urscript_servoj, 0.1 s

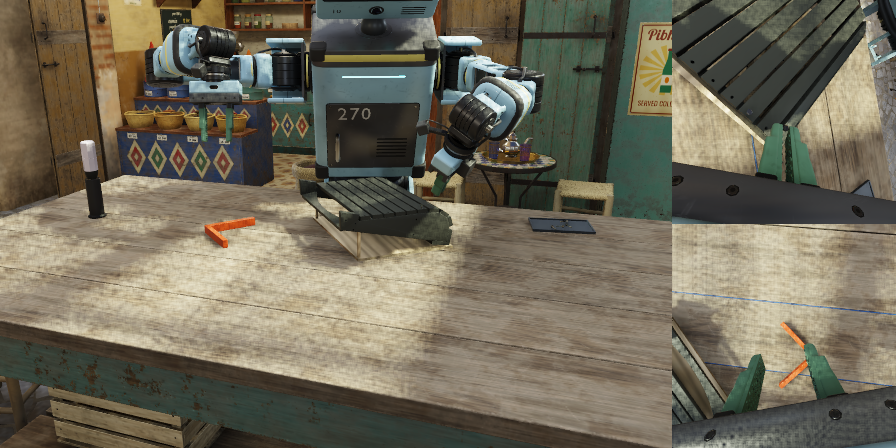R joints 126 72 -83 115 88 -91 43, 485 -371 255, 26 0 -97, 0 -100 0, 44. L joints 114 20 -90 58 117 -103 -86, 539 128 146, -52 -20 -83, -72 63 30, 6. Torso joints 392. Base. Camera 1846 -86 498, -95 -1 -32, -1 100 -1
servoj([2.2049, 1.2497, -1.4531, 2.0063, 1.5415, -1.5947, 0.7515]) # right
rq_move(152) # right
servoj([1.9818, 0.3478, -1.5737, 1.0169, 2.0461, -1.8034, -1.4928]) # left
rq_move(241) # left
set_torso([0.392])
set_base([0.000, 0.000, 0.0000])

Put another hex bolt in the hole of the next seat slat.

servoj([2.1991, 1.2502, -1.4569, 2.0067, 1.5384, -1.5889, 0.7513]) # right
servoj([1.9814, 0.2733, -1.5821, 0.9302, 2.0264, -1.8101, -1.6583]) # left
rq_move(255) # left
set_torso([0.395])
